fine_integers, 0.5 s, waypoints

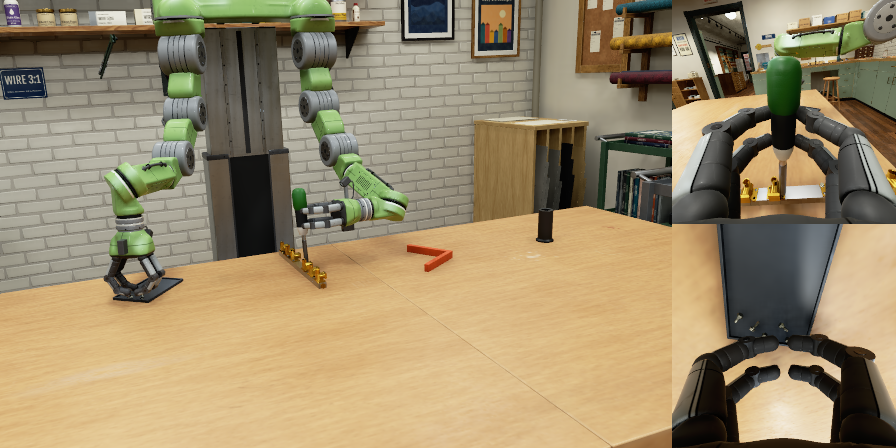R 525 -411 780, 8 -4 -100, 47 88 0, 8, tips 18 -12 131, 18 12 131, -18 12 131, -18 -12 131. L 501 1 900, 5 -100 1, -99 -5 -14, 21, tips 19 18 145, 18 -19 145, -18 -19 145, -18 18 145. Base. Camera 1858 -417 1242, -91 34 -25, 36 93 -5
52538,-41137,77980,7362,29681,-291,795,1832,-1231,13074,1842,1164,13073,-1842,1201,13063,-1842,-1224,13090,50104,85,89974,11728,-12795,13491,2148,1877,1812,14525,1842,-1936,14507,-1842,-1934,14512,-1842,1848,14507,0,0,0

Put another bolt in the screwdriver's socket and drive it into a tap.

52536,-41147,77971,7361,29682,-288,810,1833,-1223,13074,1842,1192,13089,-1842,1198,13096,-1842,-1251,13105,50106,76,90022,11706,-12795,13511,697,1871,-1328,12762,1642,2369,11805,-2042,2468,11709,-2042,-2451,11705,12,-1,-1
